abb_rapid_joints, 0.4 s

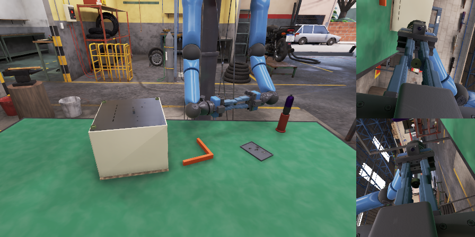R joints 20 9 45 78 -106 -38, 390 -106 138, 0 100 0, 0 0 -100, 16. L joints -13 6 49 98 -79 -35, 387 -82 137, 0 -100 -1, -1 -1 100, 28. Torso joints 802. Base. Camera 1082 -667 492, -83 32 -46, 35 94 1
T_ROB_R: MoveAbsJ [20.2,9.1,44.9,78.0,-106.1,-37.6], vmax, fine, tool0;
T_ROB_R: g_MoveTo 16.0;
T_ROB_L: MoveAbsJ [-13.3,6.2,49.4,97.7,-79.1,-35.1], vmax, fine, tool0;
T_ROB_L: g_MoveTo 27.5;
Set_torso [801.9];
Set_base [0.0,0.0,0.0];

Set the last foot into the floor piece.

T_ROB_R: MoveAbsJ [20.0,9.0,44.9,78.1,-106.0,-37.6], vmax, fine, tool0;
T_ROB_R: g_MoveTo 12.3;
T_ROB_L: MoveAbsJ [-12.6,5.9,49.9,97.2,-79.6,-34.9], vmax, fine, tool0;
T_ROB_L: g_MoveTo 27.6;
Set_base [0.0,-0.1,0.0];
